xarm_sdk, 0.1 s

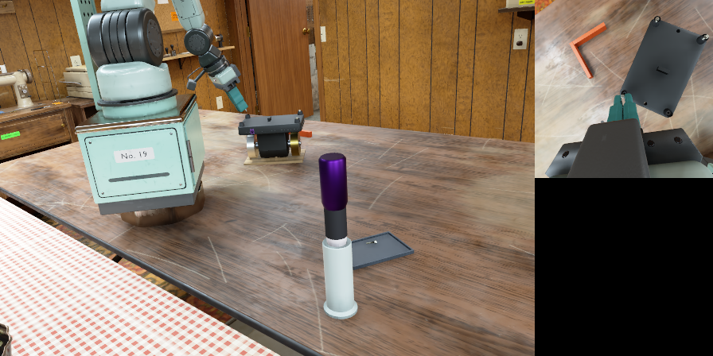R 195 344 154, 40 17 -90, 38 -92 0, 6. Camera 243 -975 408, 0 94 -35, 99 -4 -10
arm.set_servo_cartesian([195.5, 343.7, 153.9, -180.0, -25.6, 22.4])
arm.set_gripper_position(55)

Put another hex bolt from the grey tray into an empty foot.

arm.set_servo_cartesian([195.5, 343.7, 153.4, -180.0, -25.6, 22.4])
arm.set_gripper_position(1)
